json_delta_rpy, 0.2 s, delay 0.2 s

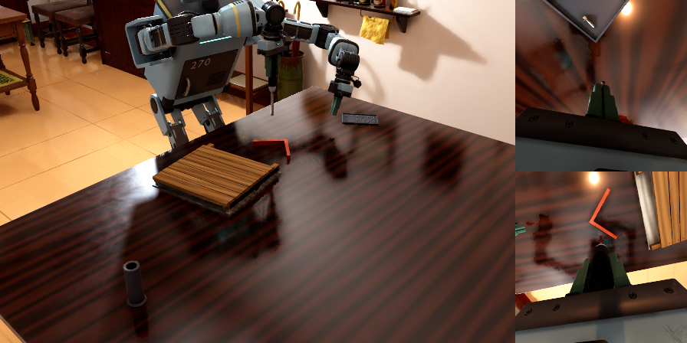R 520 -2 287, 1 0 -100, 17 -99 1, 30. L 558 290 65, 7 -37 -93, 94 -29 19, 2. Base. Camera 1921 -1150 920, -69 53 -50, 61 79 0

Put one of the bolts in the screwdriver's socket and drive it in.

{"right": {"grip": 0.00}, "left": {"position": {"x": -3.3, "y": -21.1, "z": 5.3}, "rotation": {"roll": -3.4, "pitch": -7.8, "yaw": -11.1}, "grip": 0.03}}
